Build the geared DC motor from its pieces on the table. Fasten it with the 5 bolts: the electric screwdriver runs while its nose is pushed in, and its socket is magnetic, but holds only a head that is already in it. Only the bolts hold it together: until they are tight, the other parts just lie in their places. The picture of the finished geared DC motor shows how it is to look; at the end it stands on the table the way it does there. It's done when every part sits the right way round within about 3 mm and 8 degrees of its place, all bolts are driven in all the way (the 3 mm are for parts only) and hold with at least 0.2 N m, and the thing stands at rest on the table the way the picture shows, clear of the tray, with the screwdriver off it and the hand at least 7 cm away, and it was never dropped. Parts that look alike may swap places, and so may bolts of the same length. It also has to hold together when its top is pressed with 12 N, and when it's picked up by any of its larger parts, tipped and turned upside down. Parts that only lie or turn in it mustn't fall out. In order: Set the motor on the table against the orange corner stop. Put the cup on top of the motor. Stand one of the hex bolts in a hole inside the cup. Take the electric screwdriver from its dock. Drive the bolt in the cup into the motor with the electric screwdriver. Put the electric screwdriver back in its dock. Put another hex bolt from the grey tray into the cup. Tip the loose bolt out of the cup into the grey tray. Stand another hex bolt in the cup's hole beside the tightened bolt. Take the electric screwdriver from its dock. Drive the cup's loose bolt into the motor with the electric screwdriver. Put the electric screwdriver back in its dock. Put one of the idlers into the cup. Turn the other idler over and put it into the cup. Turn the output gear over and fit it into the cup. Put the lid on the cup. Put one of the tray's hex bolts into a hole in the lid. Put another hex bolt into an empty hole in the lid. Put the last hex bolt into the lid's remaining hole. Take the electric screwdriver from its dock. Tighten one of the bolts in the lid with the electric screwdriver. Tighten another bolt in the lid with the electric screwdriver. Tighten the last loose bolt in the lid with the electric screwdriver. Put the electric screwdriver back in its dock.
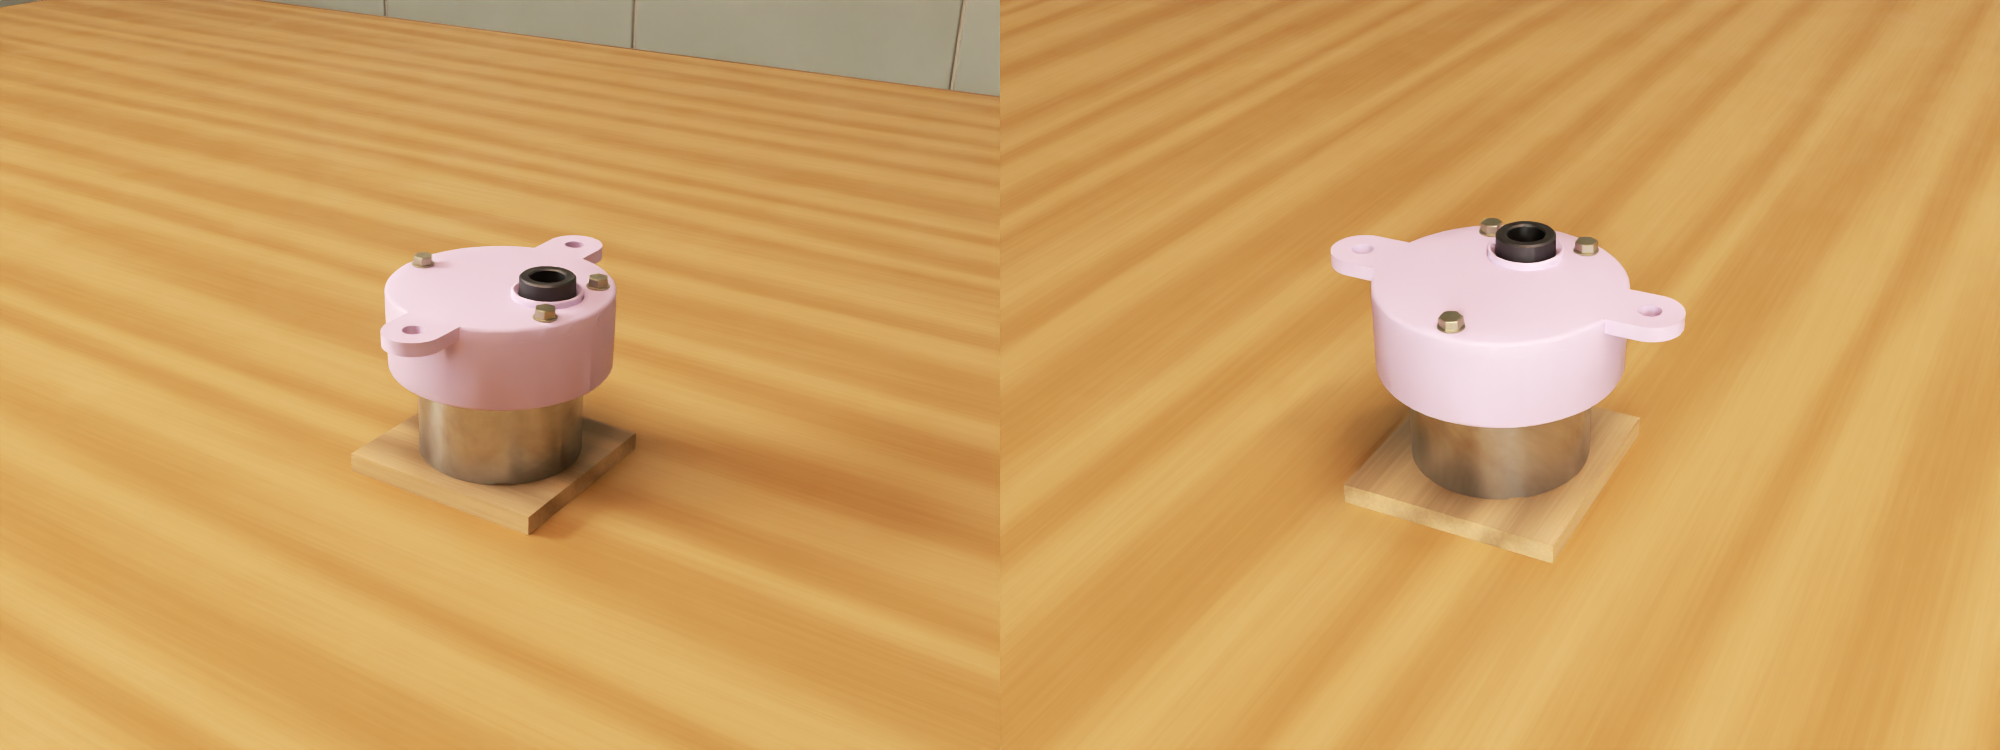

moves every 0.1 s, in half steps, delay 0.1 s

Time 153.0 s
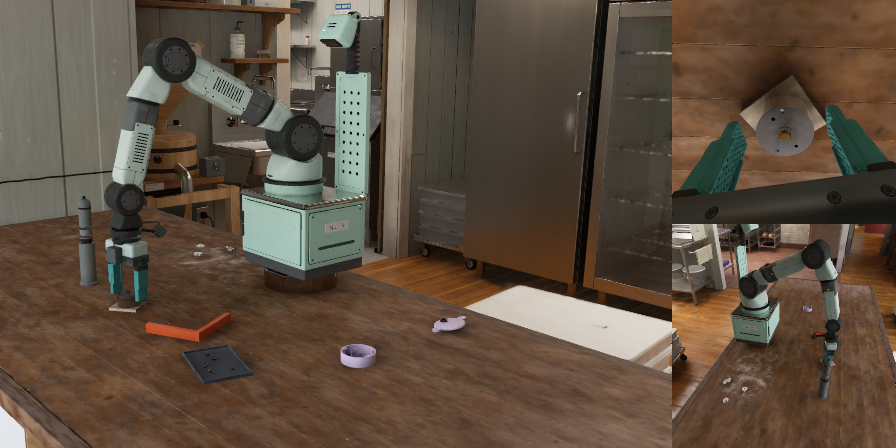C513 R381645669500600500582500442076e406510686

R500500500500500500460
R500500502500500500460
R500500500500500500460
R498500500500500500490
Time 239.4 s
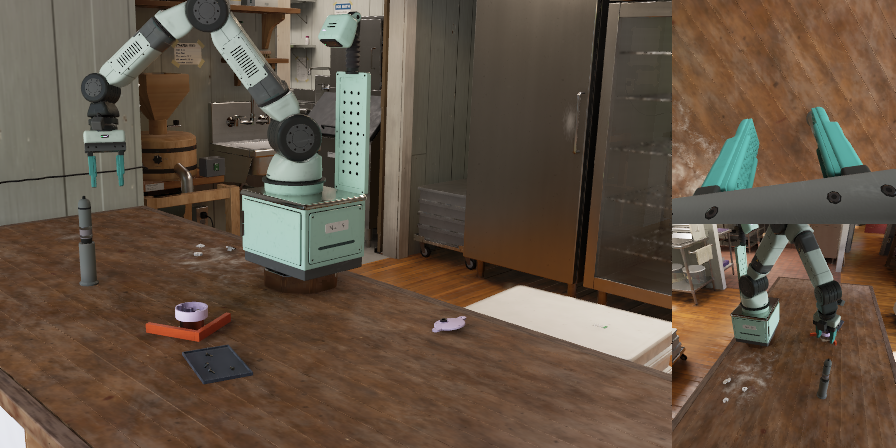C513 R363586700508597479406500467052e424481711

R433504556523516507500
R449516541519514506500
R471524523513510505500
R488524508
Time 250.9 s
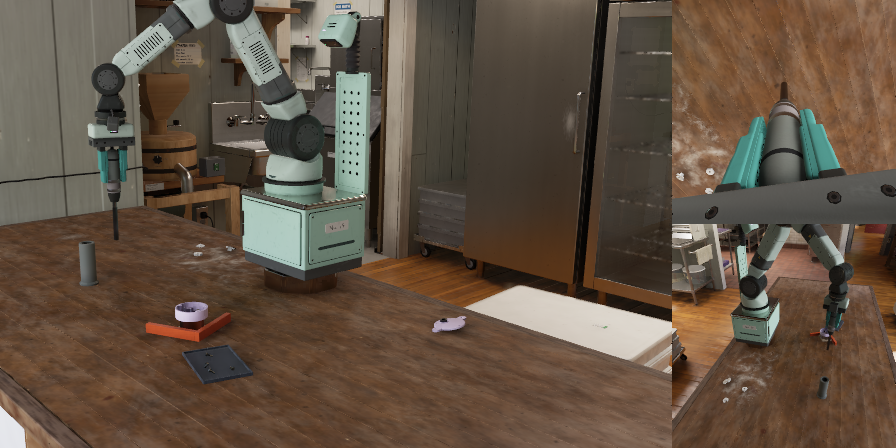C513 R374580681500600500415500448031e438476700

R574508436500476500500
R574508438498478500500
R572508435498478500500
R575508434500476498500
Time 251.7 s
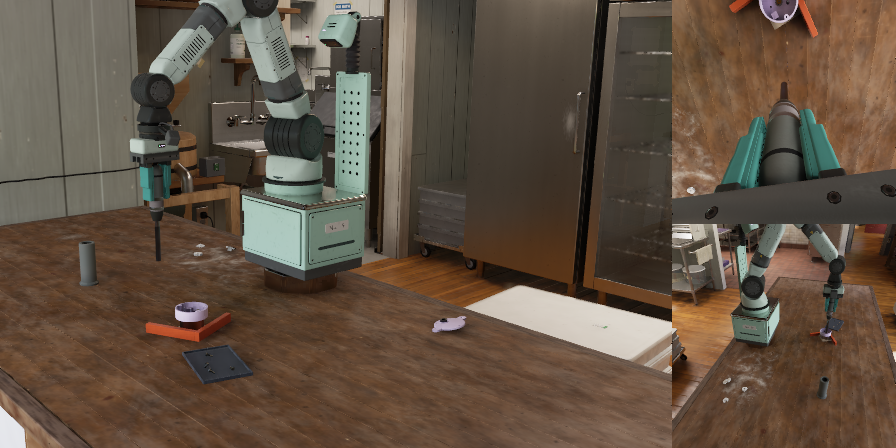C513 R406585652500600500437500422031e451473695

R570518435500478498500
R567522432500478500500
R563528433498478500500
R557532440498478500500
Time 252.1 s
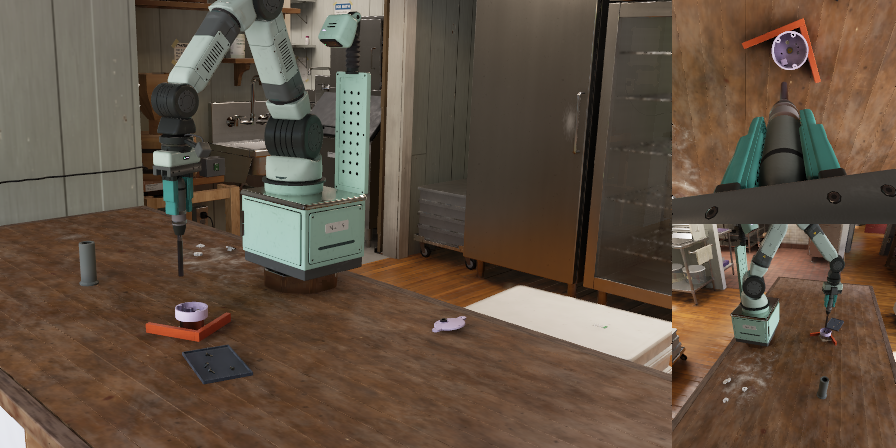C513 R420589638500600500451500413031e455475688

R546538454500482500500
R531540468500486500500
R518538483500490500500
R507528493
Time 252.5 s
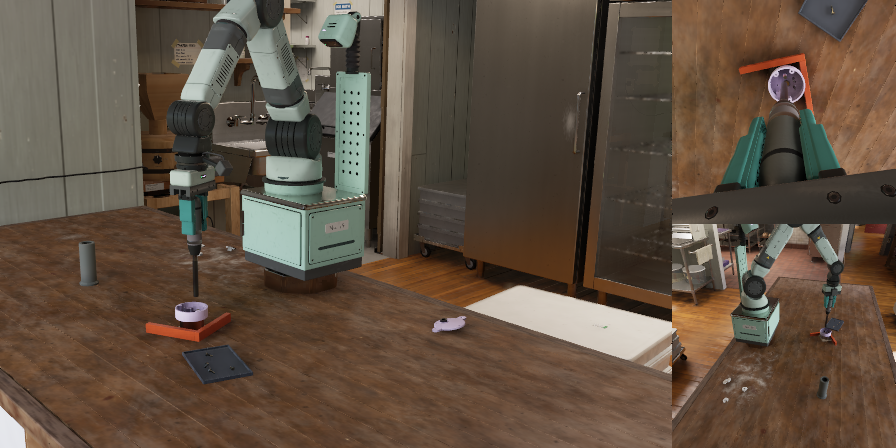C513 R429597629500600500462500408031e456479680

R502516498
R500506500
hold
hold
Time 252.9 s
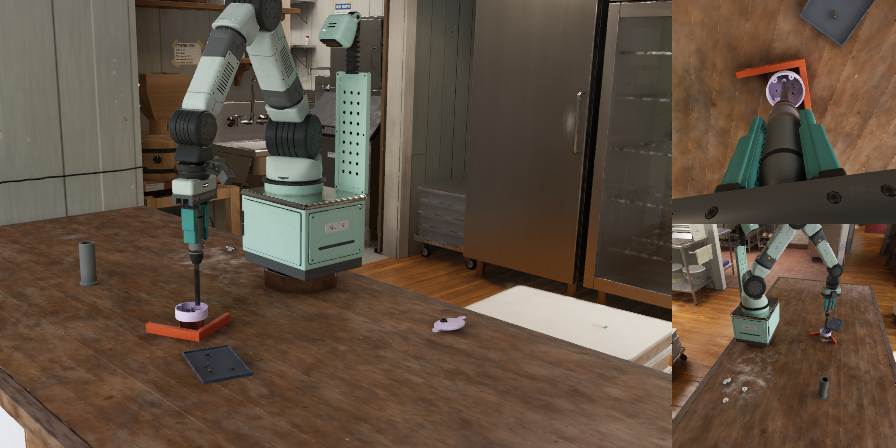C513 R429601629500600500463500407031e455481677

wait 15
R500502500
R500508500
R500512500
hold
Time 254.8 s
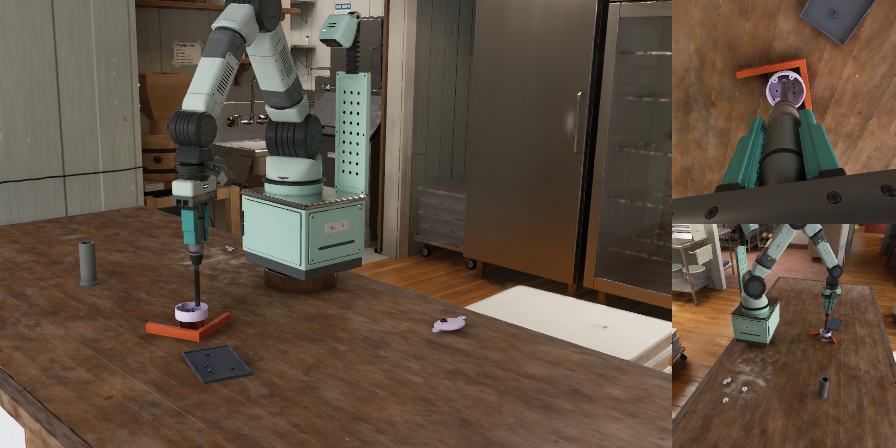C513 R429601629500600500463500407031e455482676

hold
R500498500498500500500
hold
hold
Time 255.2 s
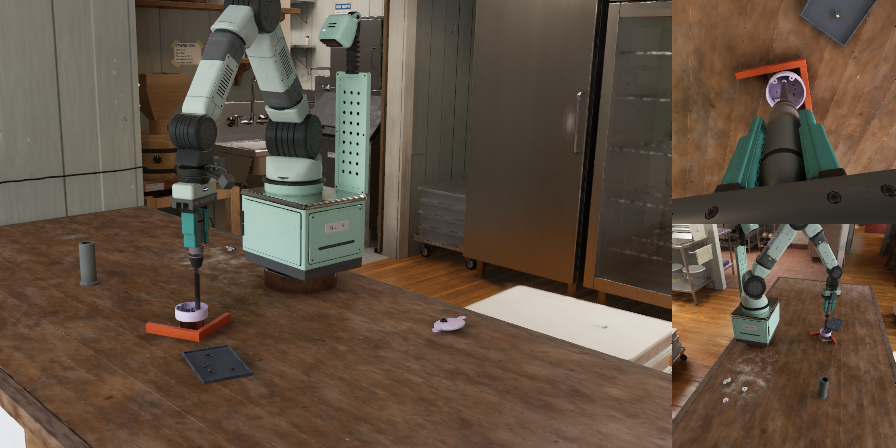C513 R429603629500600500463500407031e454482676

hold
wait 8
R500502500
R500504500
R502506500
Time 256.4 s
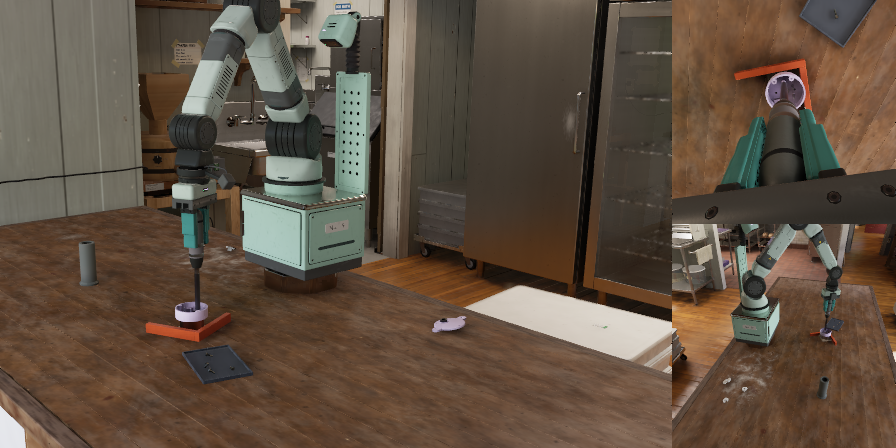C513 R429603629500600499463499407031e454482676

R500508500
hold
hold
hold
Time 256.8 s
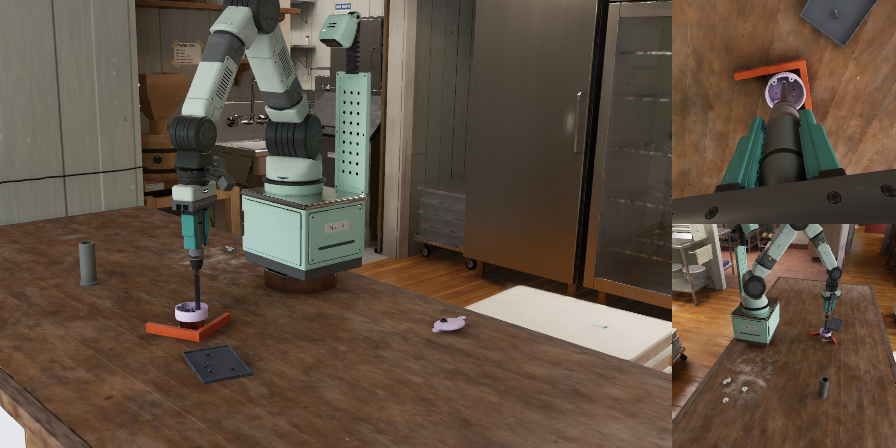C513 R429604629500600499463500407031e454483675

R502506502
R502508502
hold
R500506500
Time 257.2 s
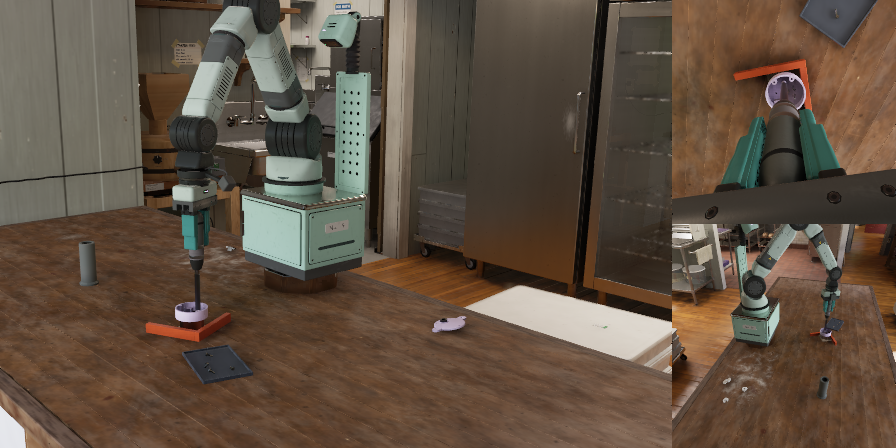C513 R429604629500600499463499407031e454483675

hold
hold
hold
hold
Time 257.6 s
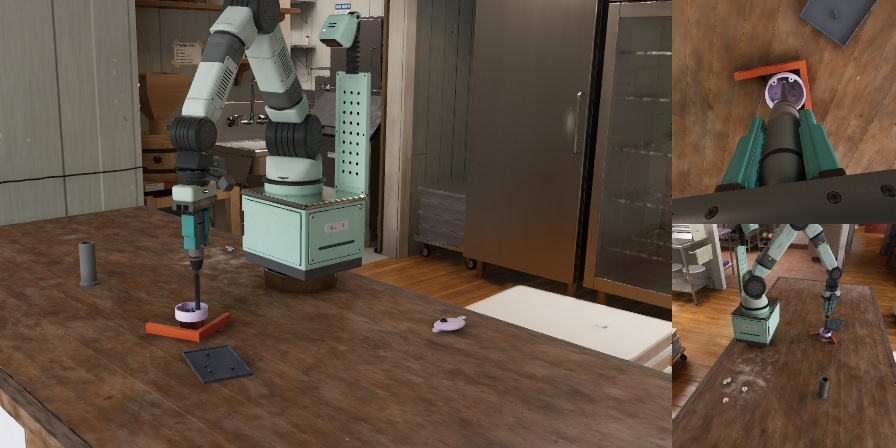C513 R429604629500600499463499407031e454483675

R502508500
hold
hold
hold
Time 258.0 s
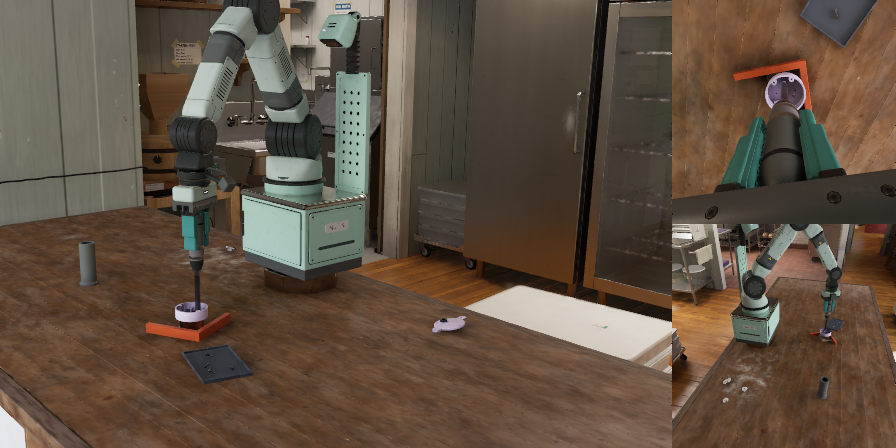C513 R429604629500600499463499407031e454483675

hold
R500506502
hold
hold
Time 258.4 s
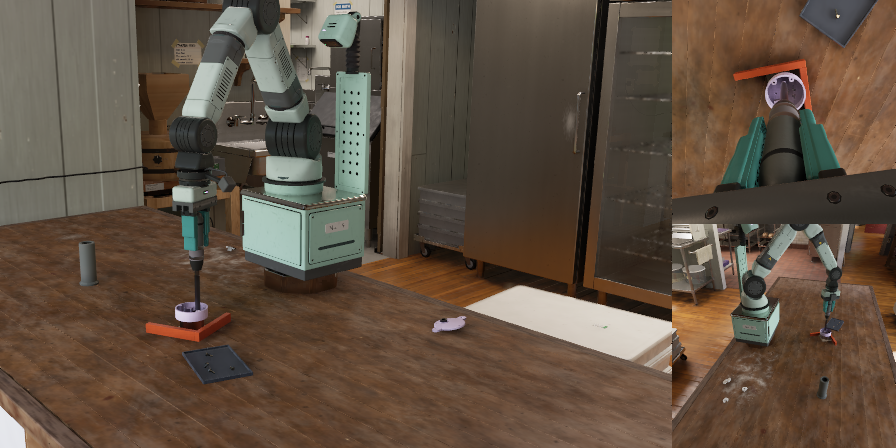C513 R429604629500600499463499407031e454483675

hold
hold
Re519506486
hold
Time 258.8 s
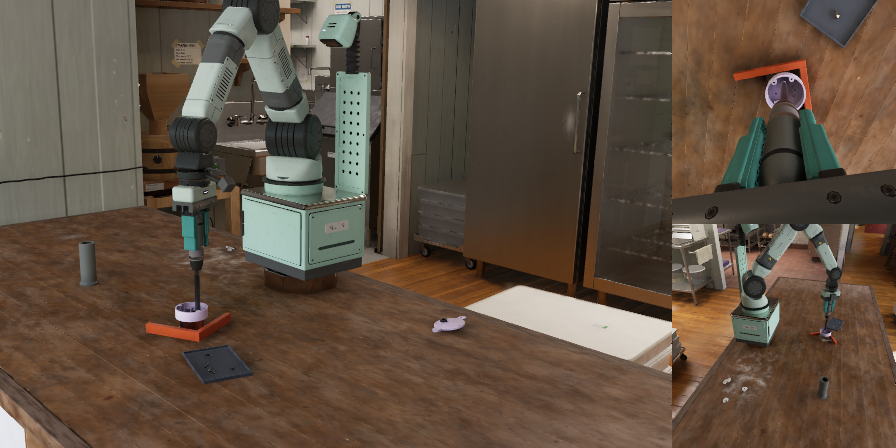C513 R429604629500600499463499407031e454483675

hold
R500504500
R500502500
R500496500
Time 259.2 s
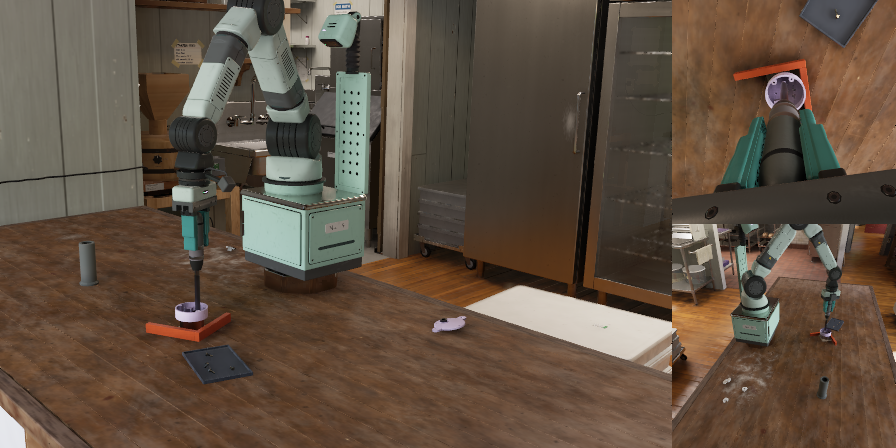C513 R429604629500600499463499407031e457483674

R502488502
R502480502
R500470502
R496472507
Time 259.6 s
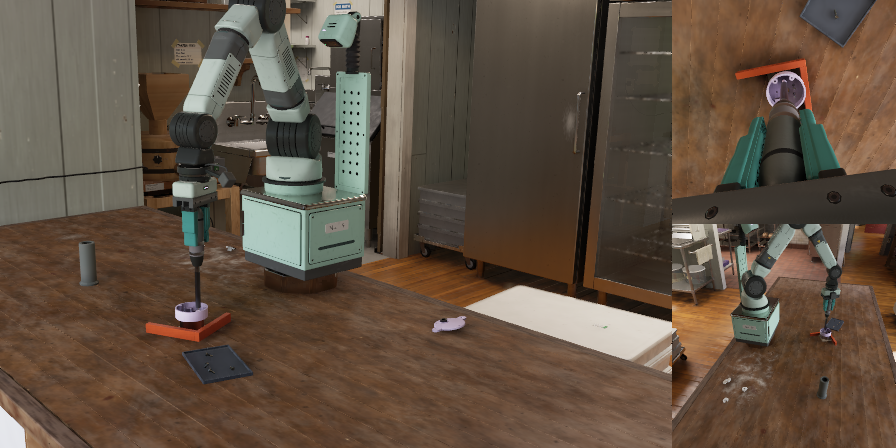C513 R429601629500600499463499407031e457482675

R493480515502500500500
R492488521
R492494521
R492498517
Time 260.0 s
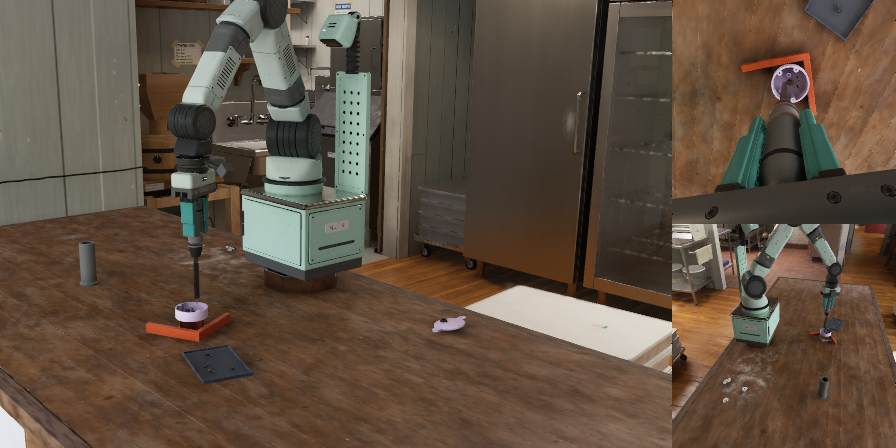C513 R428598632500600500463500407031e458479679

R494500511
hold
R497498504
R500498502
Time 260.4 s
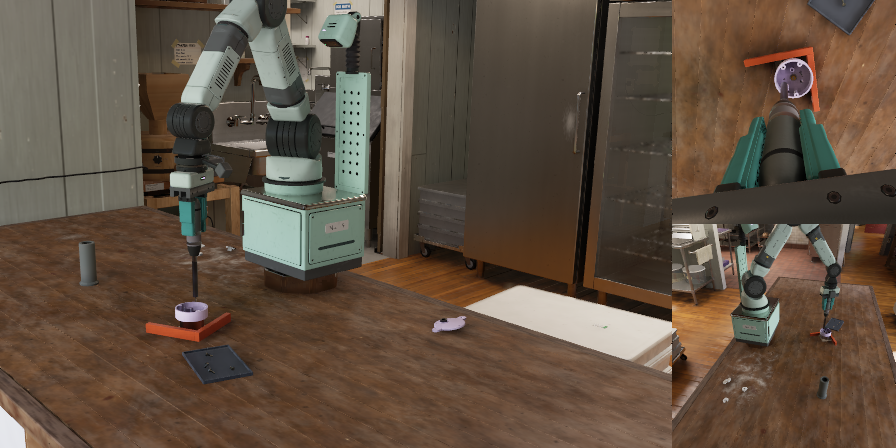C513 R427598634500600500463500407031e457479680

hold
hold
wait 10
R500502500
R500512500
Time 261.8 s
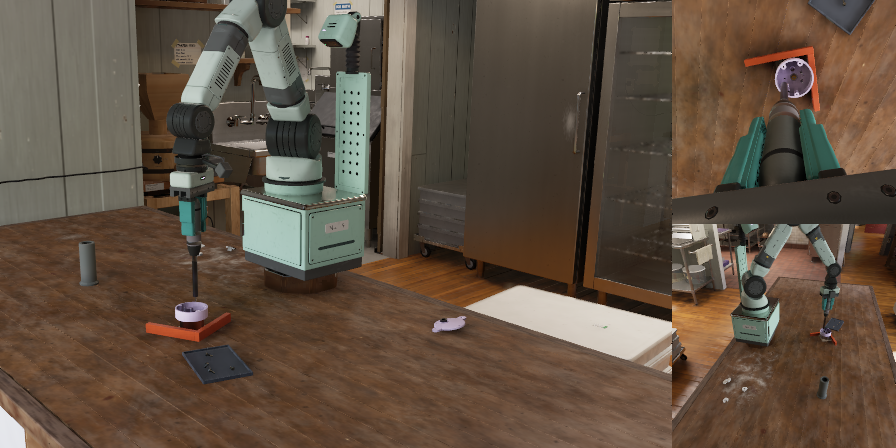C513 R427598635500600500463500407031e457479680

R500520500
R500516500498500500500
hold
hold
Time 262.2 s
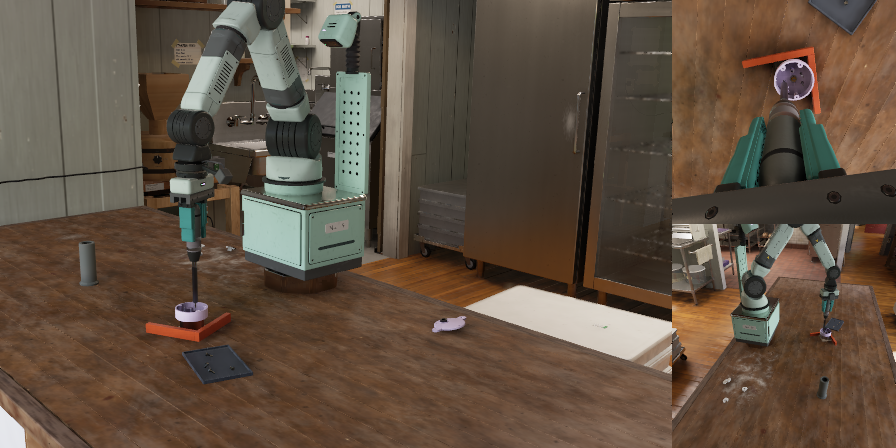C513 R427601635500600499463500407031e456480678

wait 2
R500500500
R500506500
R500514500
R500512500
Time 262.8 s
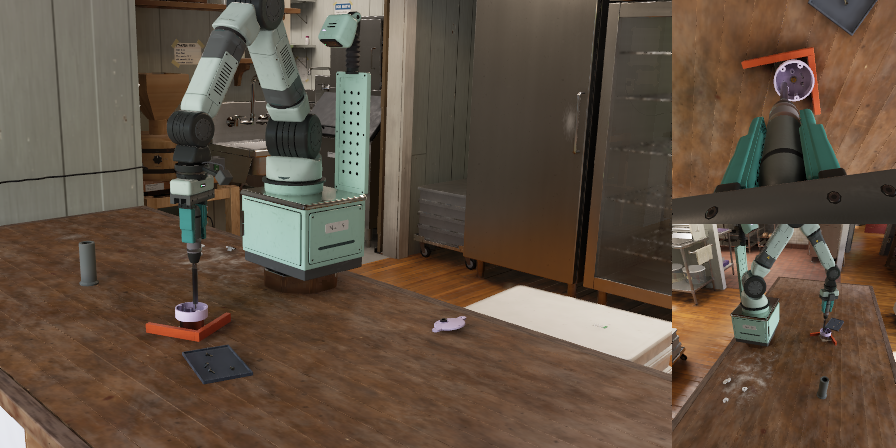C513 R427602635500600499463499407031e456480678

hold
hold
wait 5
R502500502498500500500
hold
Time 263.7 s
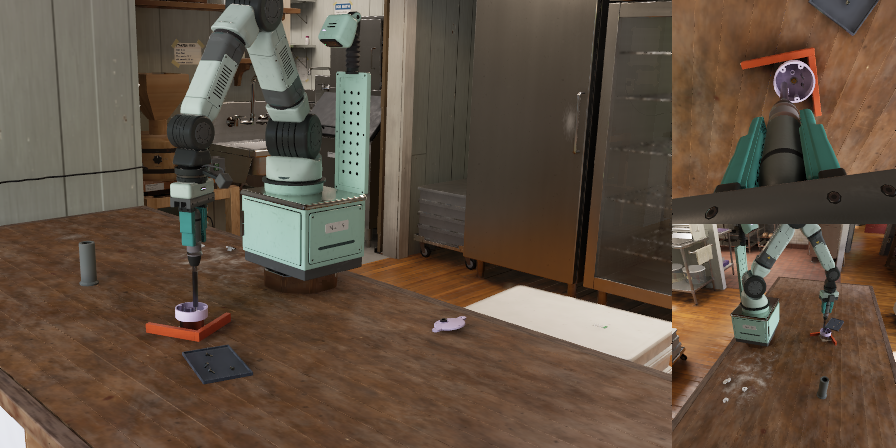C513 R427604635500600499463499407031e456481677

hold
hold
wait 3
R500502500
R500508500
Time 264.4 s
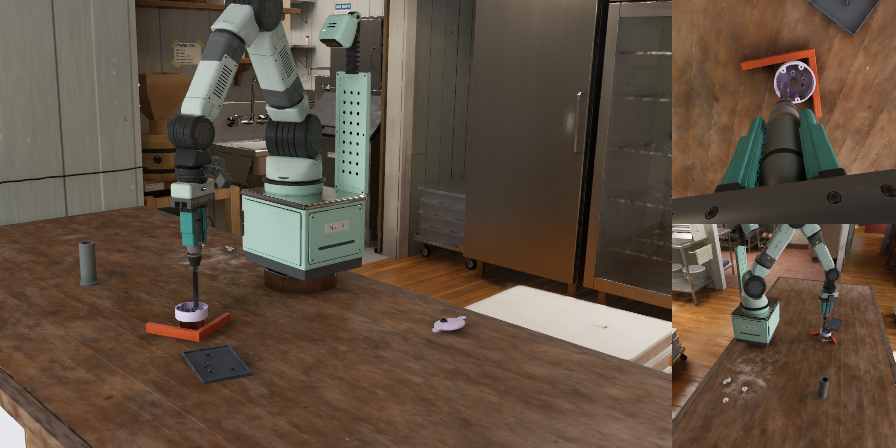C513 R427604635500600498463499407031e455481677

hold
hold
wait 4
R500502500
R500504500
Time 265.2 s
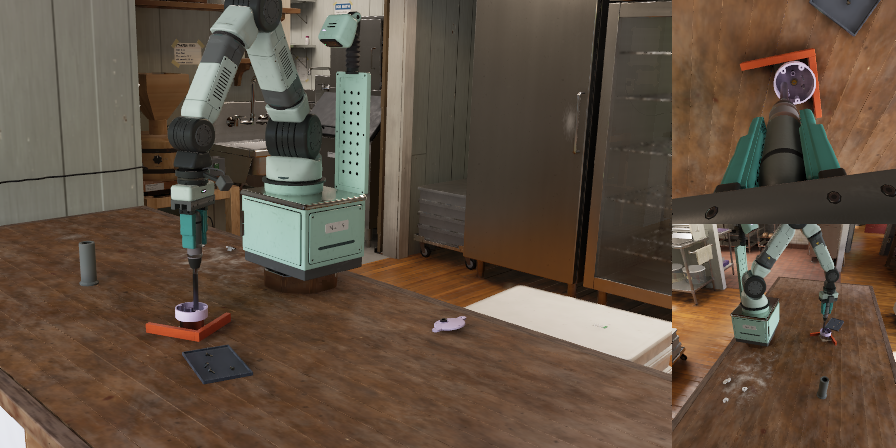C513 R427605635500600498463499407031e455481677

R500506500
R500508500
R500510500
hold
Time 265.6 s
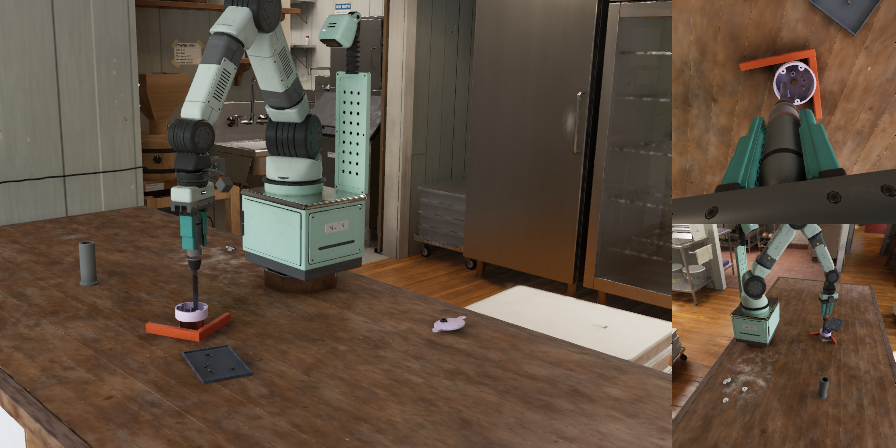C513 R427606635500600498463499407031e455482676

hold
hold
hold
hold
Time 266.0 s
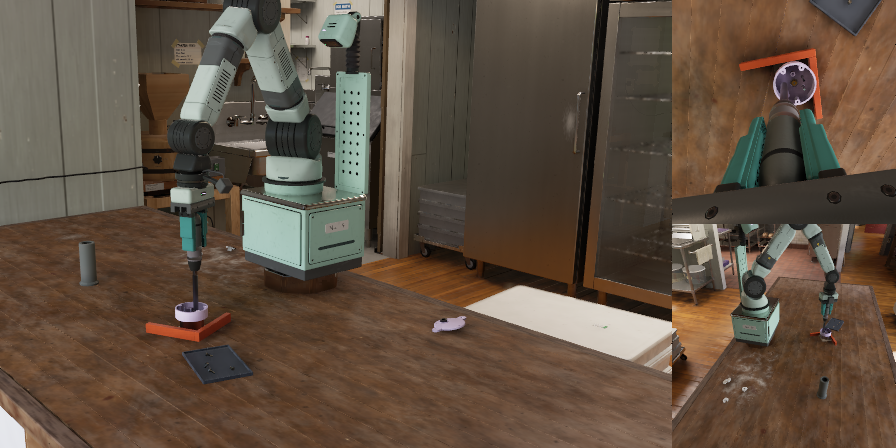C513 R427606635500600499463499407031e454482676

hold
R500506502
hold
hold
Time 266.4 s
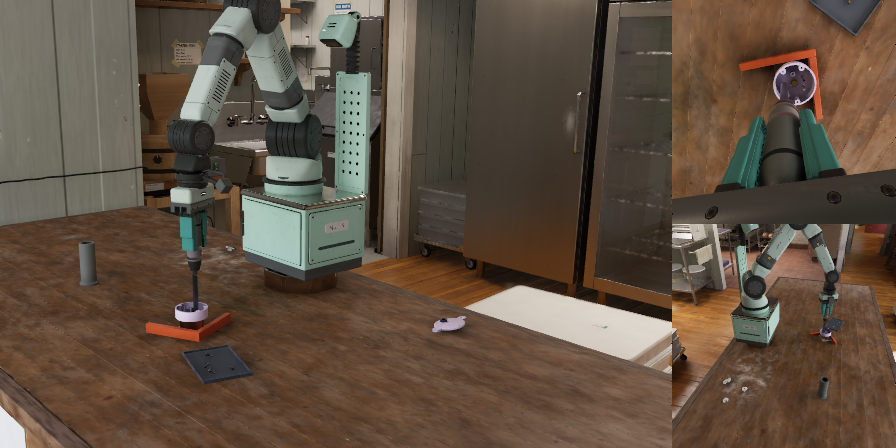C513 R427606635501600498463499407031e454482676

R502506500
hold
hold
R500506500
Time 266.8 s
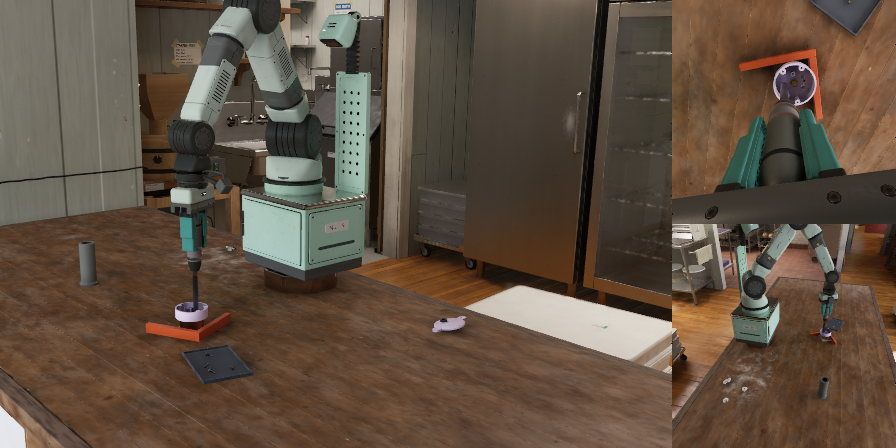C513 R427607635500600498463499407031e454482676

hold
R500506500
hold
hold
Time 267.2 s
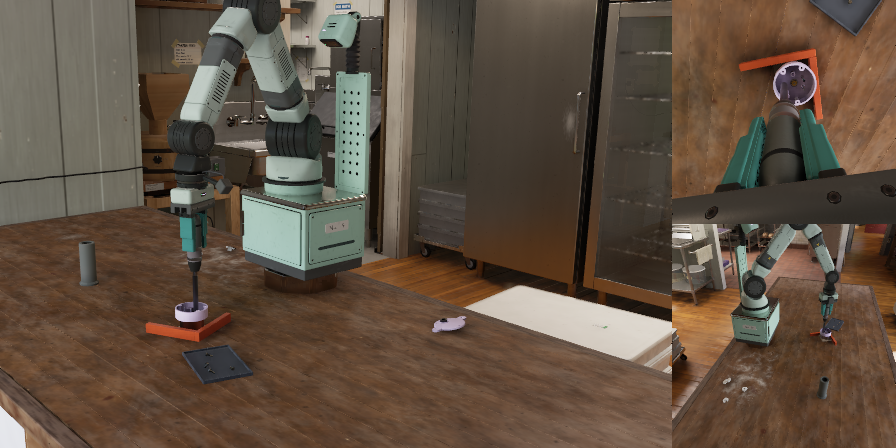C513 R427607635500600499463499407031e454482675

hold
hold
hold
Re510504490
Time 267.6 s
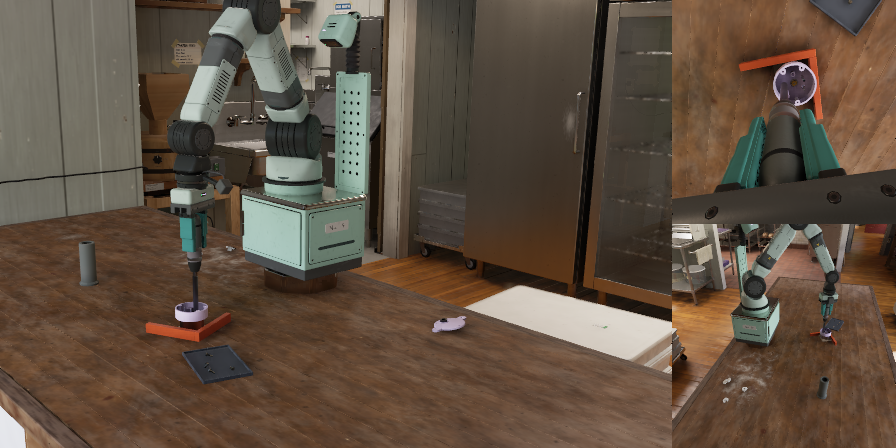C513 R427607635500600499463499407031e454482675

R500506502
R502510500
hold
R502510500
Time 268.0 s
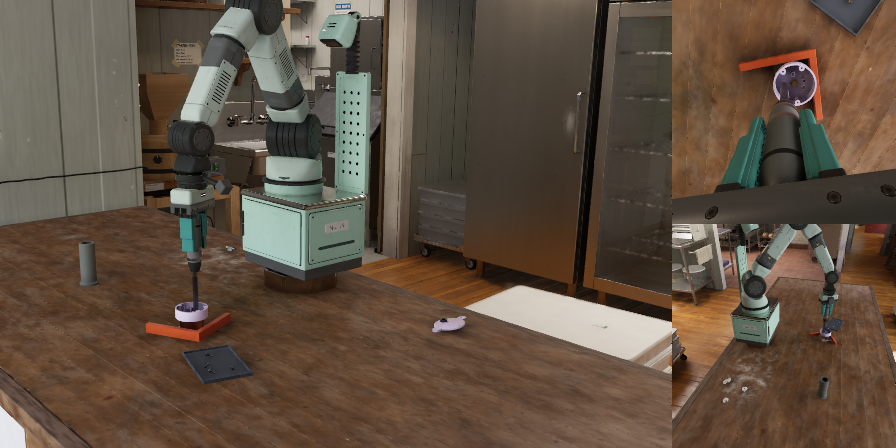C513 R427607635501600498463499407031e455483675

R500510500
R500512502
hold
R502512500
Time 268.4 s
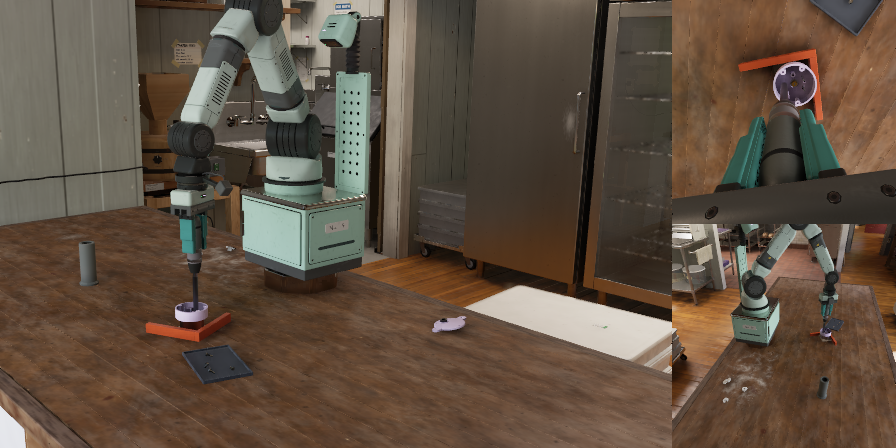C513 R427608635501600499463499407031e455483674

R502512500
hold
R500514502
hold
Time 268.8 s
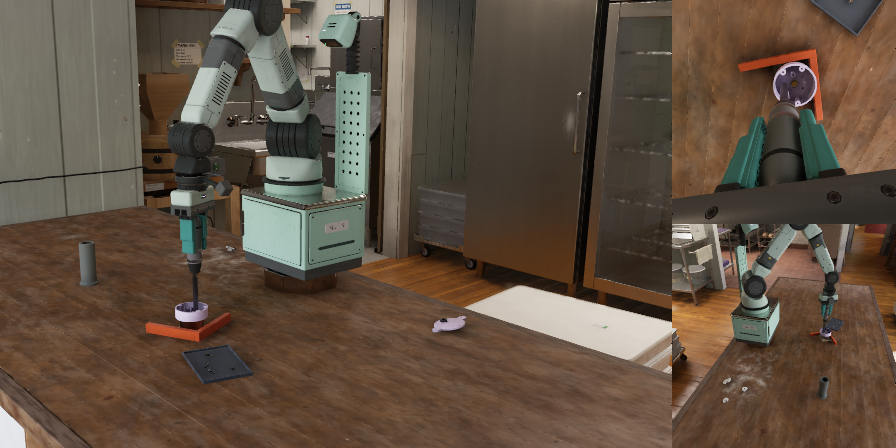C513 R427608635500600499463499407031e456483674

hold
hold
hold
hold
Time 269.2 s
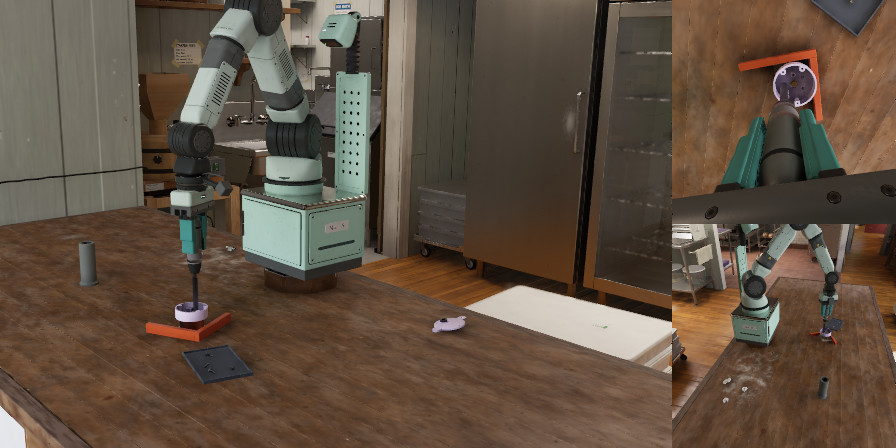C513 R427608635501600499463499407031e455483674

hold
hold
R502514500
hold
hold
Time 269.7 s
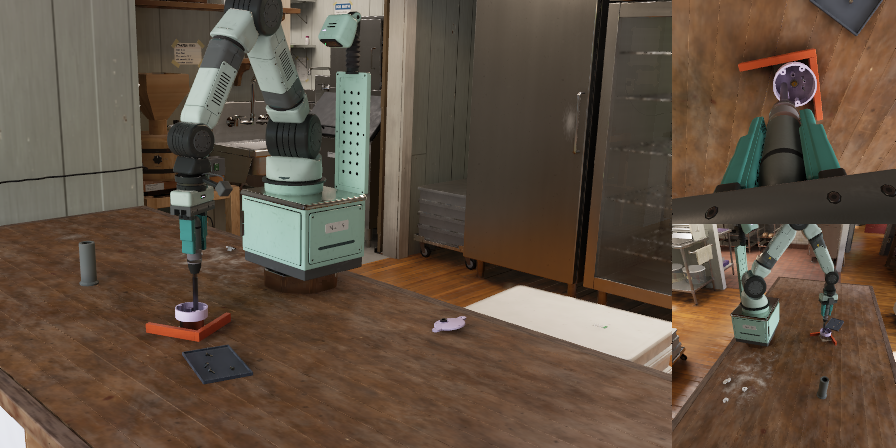C513 R427608635501600499463499407031e455483674

hold
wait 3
R502512502
hold
R502514502
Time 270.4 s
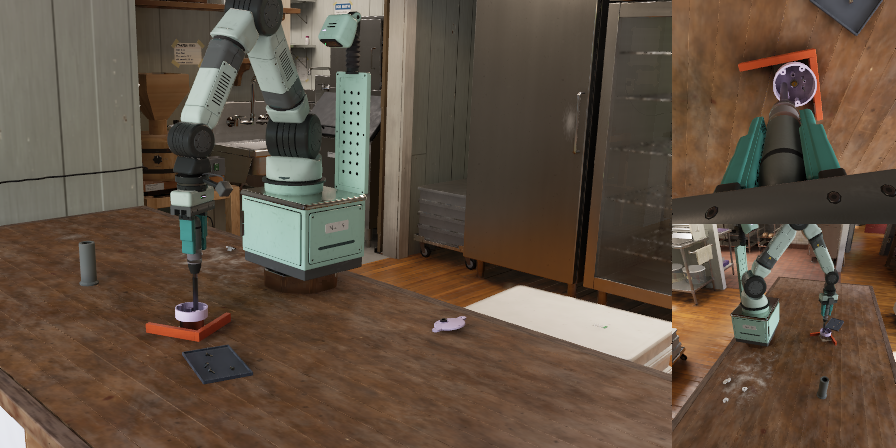C513 R427608635500600499463499407031e456483674

hold
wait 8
Re509508486
hold
R502512500
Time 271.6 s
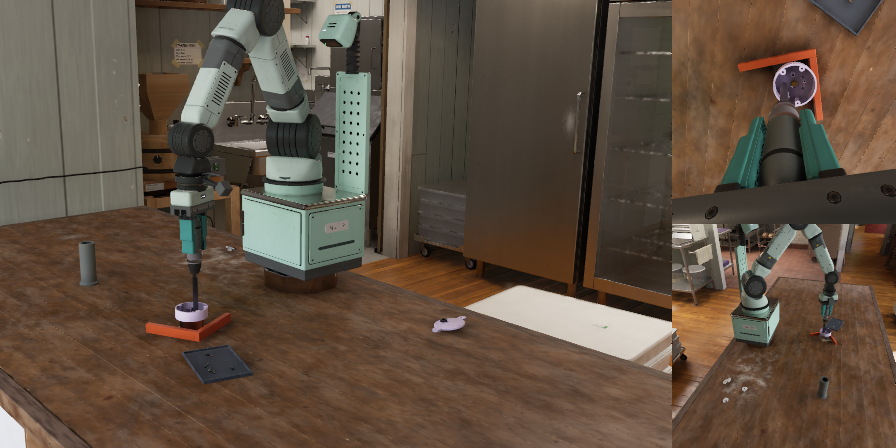C513 R427608635501600498463499407031e456483674

R499510496504500499500
R496504489509500496500
R492504480518500493500
R488506471524500491500
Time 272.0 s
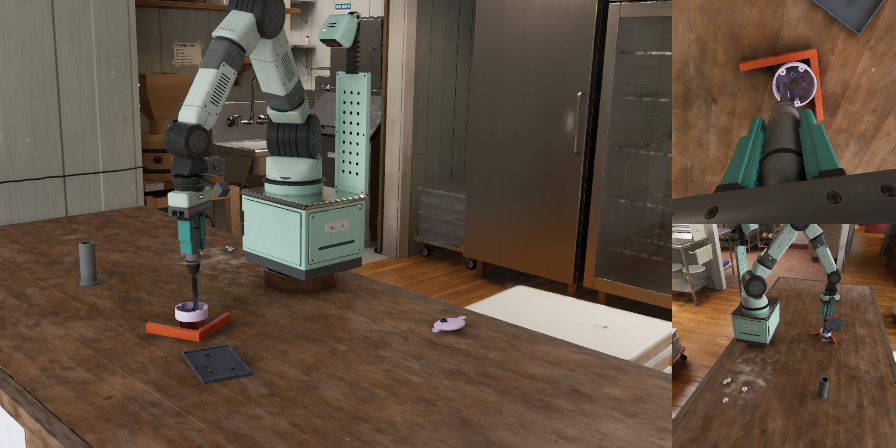C513 R426607633503600503463504407031e457485671

R487512465531500490500
R485514462533500488500
R488516467529498490500
R492514480518500493500
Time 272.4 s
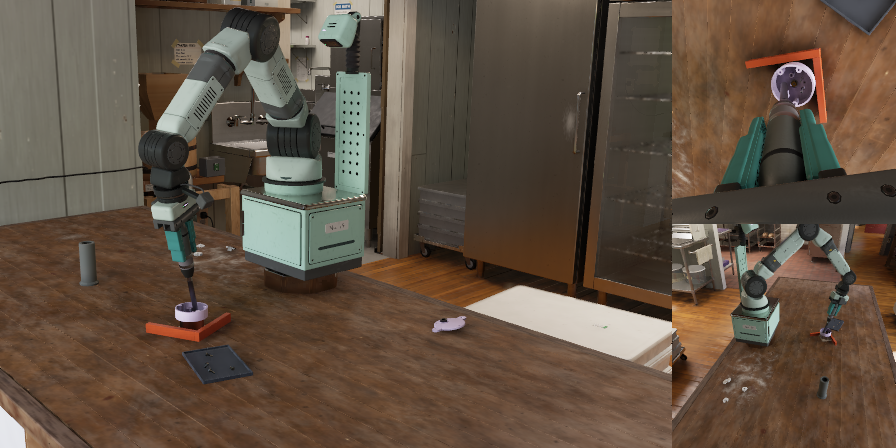C513 R423608625511596526464528411031e455496659

R496504489509500496500
R499494496
R500482500
R500466498
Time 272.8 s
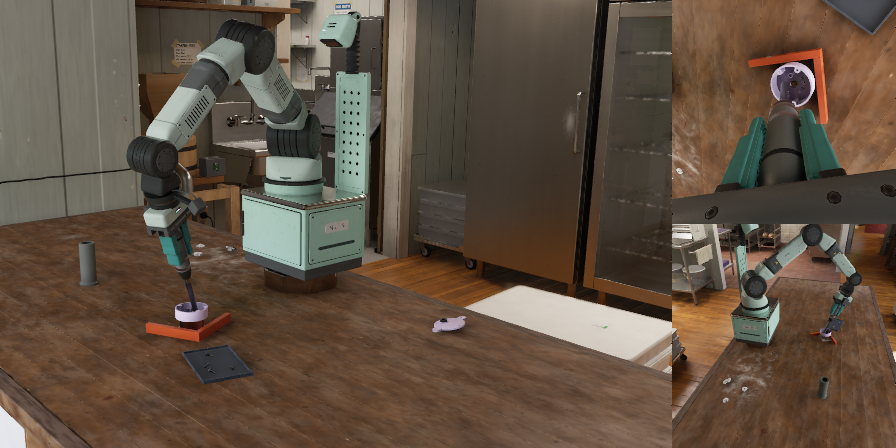C513 R422609623513594531465534413031e453502655

R501460504495500503500
R507462518484500509500
R510468531473500511500
R513474537467500512500
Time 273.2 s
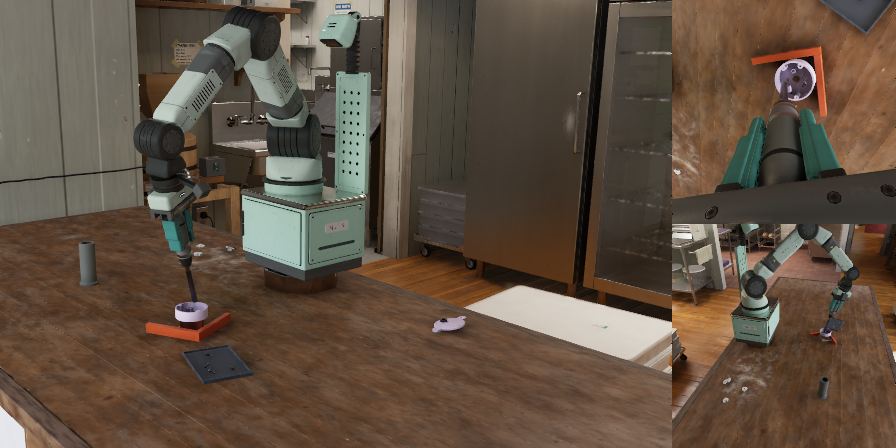C513 R423601626510597524464526410031e455495660

R514484540467500512500
R515490538469500512500
R511494527478500510500
hold
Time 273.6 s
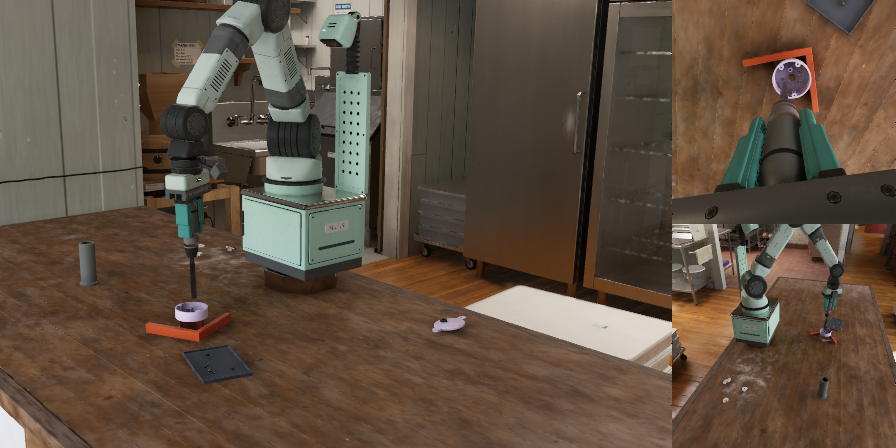C513 R426598633501600501463501407031e460481675

hold
hold
hold
hold
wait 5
